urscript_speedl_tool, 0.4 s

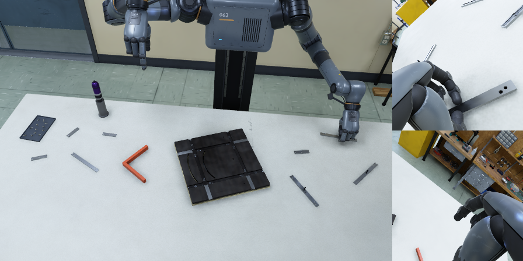R -164 589 873, 0 100 0, -12 0 -99, 57, tips 17 -6 124, 28 92 125, 6 44 75, -13 40 67. L 635 1085 977, 0 100 0, 8 0 100, 2, tips 17 -32 108, 25 -56 109, 6 -44 69, -13 -41 62. Base. Camera 1087, 0 73 69, 100 0 0

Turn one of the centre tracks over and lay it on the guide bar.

speedl(in_tool([0.000, 0.000, 0.000, 0.00, 0.00, 0.00]), a=5) # right
rq_move(164) # right
set_thumb([0.001, 0.032, -0.029]) # right
set_index([-0.003, -0.036, -0.034]) # right
set_middle([0.000, 0.000, 0.000]) # right
set_ring([0.000, 0.000, 0.000]) # right
speedl(in_tool([0.013, 0.004, -0.063, 0.00, 0.04, 0.14]), a=5) # left
rq_move(255) # left
set_thumb([0.000, 0.000, 0.000]) # left
set_index([0.000, 0.000, 0.000]) # left
set_middle([0.000, 0.000, 0.000]) # left
set_ring([0.000, 0.000, 0.000]) # left
set_base([0.000, 0.000, 0.000])
